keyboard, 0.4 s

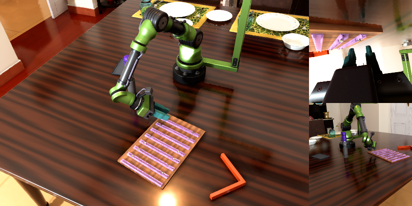R 12 772 770, 83 56 2, -2 0 100, 26. Camera 819, -3 68 74, 100 4 0

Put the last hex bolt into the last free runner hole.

> d8 w2 k2 q7 j28
